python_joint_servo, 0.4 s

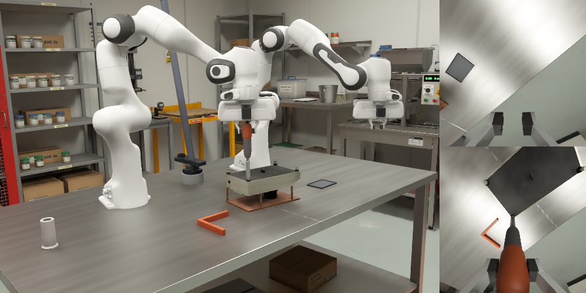R joints 16 -10 16 135 4 55 75, 462 -99 1059, 0 1 -100, 71 71 1, 34. L joints 7 10 -25 120 5 51 -67, 599 535 1010, 0 0 -100, 71 71 0, 24. Camera 1541 -1150 1297, -75 64 -19, 65 76 -3
right.servo_j([0.281, -0.172, 0.287, 2.348, 0.061, 0.958, 1.316])
right.gripper.move(0.034)
left.servo_j([0.115, 0.168, -0.441, 2.095, 0.094, 0.898, -1.168])
left.gripper.move(0.024)

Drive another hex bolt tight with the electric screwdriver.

right.servo_j([0.298, -0.133, 0.322, 2.211, 0.044, 1.058, 1.382])
right.gripper.move(0.000)
